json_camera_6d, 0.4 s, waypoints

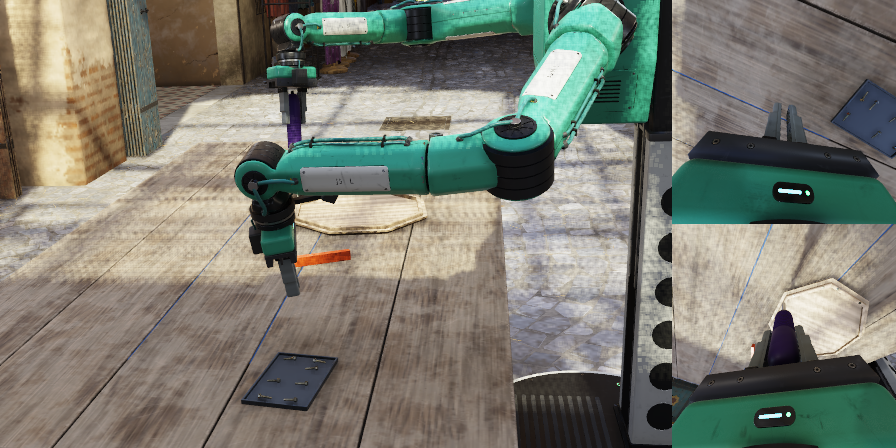R -99 -248 1997, 4 100 7, 82 -8 57, 33. L -70 99 1362, 19 86 48, 5 48 -88, 9. Base. Camera 589, -5 -95 -31
{"right": {"position": [-0.099, -0.248, 1.997], "rotation": [-0.572, -0.036, 0.820, 0.819, -0.079, 0.568], "gripper": 0.033}, "left": {"position": [-0.070, 0.099, 1.362], "rotation": [0.981, -0.188, -0.043, 0.053, 0.477, -0.877], "gripper": 0.009}, "base": [0.000, 0.000, 0.000]}

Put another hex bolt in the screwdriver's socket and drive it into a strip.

{"right": {"position": [-0.099, -0.249, 1.997], "rotation": [-0.572, -0.035, 0.819, 0.819, -0.078, 0.568], "gripper": 0.023}, "left": {"position": [-0.097, 0.173, 1.217], "rotation": [0.966, 0.026, -0.256, -0.250, 0.327, -0.911], "gripper": 0.010}, "base": [0.000, 0.000, 0.000]}
